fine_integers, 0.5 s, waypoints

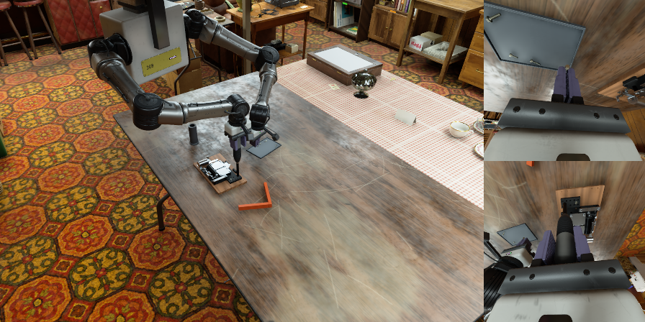R 545 -17 197, -1 0 -100, -17 -99 0, 32. L 459 179 59, -18 3 -98, -3 -100 -2, 2. Base. Camera 1413 -909 1083, -54 57 -62, 74 68 -2
54531,-1656,19668,31281,-2671,-231,3219,45864,17878,5874,-31029,431,2896,181,0,0,0

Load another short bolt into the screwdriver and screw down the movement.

54413,-1660,19037,31327,-2682,-175,0,44795,15663,7235,-29468,620,-5649,0,-13,5,1
